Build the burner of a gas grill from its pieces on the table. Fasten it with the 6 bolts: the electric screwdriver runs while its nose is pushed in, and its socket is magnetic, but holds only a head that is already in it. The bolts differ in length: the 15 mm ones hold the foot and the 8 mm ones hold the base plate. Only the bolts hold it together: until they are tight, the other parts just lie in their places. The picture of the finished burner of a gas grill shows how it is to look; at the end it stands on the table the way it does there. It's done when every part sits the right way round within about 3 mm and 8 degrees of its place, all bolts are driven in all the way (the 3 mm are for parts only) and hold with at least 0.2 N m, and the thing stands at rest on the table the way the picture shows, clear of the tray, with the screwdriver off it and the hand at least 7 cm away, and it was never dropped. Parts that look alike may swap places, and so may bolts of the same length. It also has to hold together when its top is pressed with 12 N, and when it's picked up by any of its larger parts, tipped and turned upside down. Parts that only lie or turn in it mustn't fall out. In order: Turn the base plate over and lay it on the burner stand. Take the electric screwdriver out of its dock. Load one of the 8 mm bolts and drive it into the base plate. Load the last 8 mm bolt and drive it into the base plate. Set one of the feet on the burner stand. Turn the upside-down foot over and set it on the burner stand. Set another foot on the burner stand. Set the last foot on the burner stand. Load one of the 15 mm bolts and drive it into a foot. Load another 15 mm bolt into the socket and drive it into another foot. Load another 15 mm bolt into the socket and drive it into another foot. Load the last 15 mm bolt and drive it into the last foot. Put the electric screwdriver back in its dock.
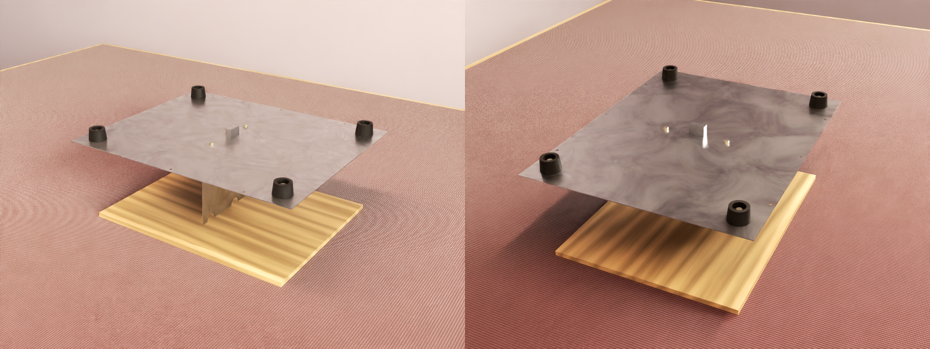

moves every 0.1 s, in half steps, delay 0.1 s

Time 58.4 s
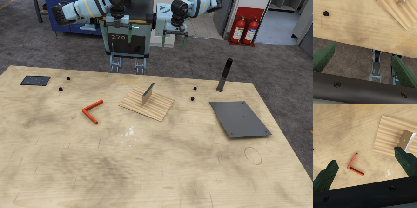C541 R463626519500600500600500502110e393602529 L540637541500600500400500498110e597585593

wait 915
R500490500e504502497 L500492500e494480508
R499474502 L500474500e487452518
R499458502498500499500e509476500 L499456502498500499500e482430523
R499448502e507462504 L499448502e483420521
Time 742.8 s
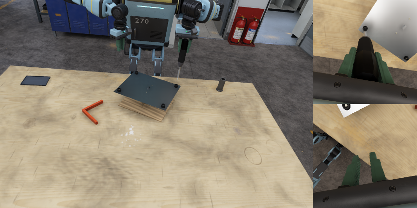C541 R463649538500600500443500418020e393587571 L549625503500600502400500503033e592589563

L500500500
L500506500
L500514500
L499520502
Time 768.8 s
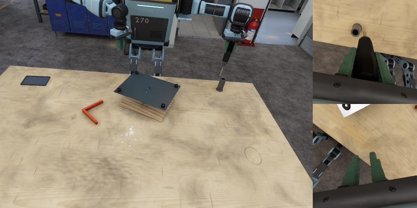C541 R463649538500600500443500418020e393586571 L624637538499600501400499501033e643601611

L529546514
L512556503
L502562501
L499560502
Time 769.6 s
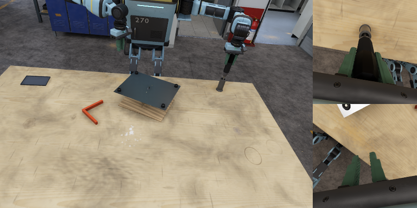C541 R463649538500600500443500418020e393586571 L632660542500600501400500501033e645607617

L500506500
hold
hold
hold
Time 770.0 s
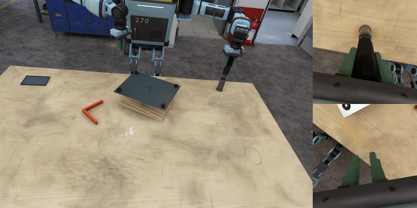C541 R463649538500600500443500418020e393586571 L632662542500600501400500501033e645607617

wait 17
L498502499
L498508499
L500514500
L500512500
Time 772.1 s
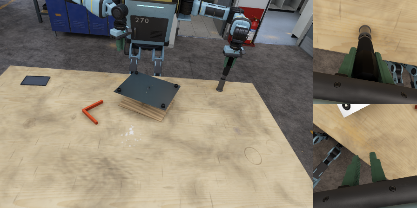C541 R463649538500600500443500418020e393586571 L631663542500600501400500501033e645608617

L499510502
L499506502
L500504500
L500502500
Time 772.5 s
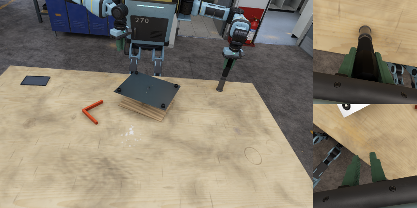C541 R463649538500600500443500418020e393586571 L632666542500600501400500501033e645608617

L500502500
hold
hold
L500500500
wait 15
L500504500500500500525
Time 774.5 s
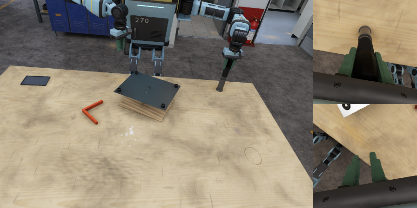C541 R463649538500600500443500418020e393586571 L631667542500600501400500501033e645608617

hold
hold
hold
L500494500
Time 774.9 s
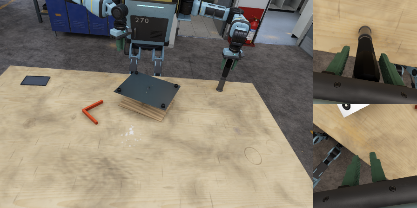C541 R463649538500600500443500418020e393586571 L632667542500600501400500501058e645609617

L499484502
L500468500
L500450500
L500430500
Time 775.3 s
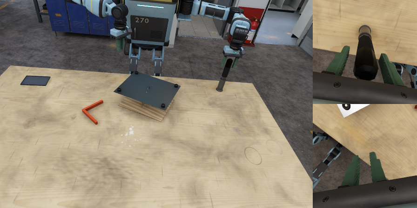C541 R463649538500600500443500418020e393586571 L631660542500600501400500501058e645607617

L500412500
L498408499
L497418501
L497436501
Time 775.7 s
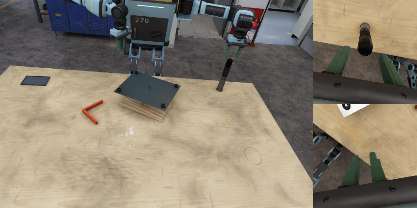C541 R463649538500600500443500418020e393586571 L631644542499600501400499501058e645605616

L500458500
L503476499
hold
hold
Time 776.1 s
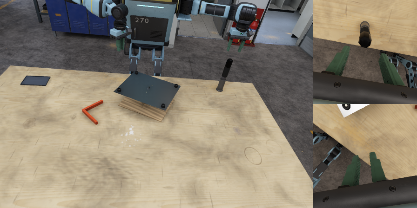C541 R463649538500600500443500418020e393586571 L631635542500600501400499501058e644603614

hold
hold
hold
hold
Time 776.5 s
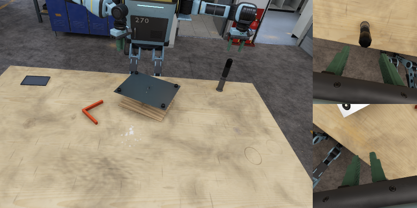C541 R463649538500600500443500418020e393586571 L631636542500600501400500501058e644603614

hold
hold
hold
hold
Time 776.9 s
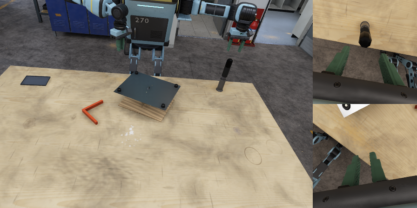C541 R463649538500600500443500418020e393586571 L631636542500600501400500501058e644603614

done
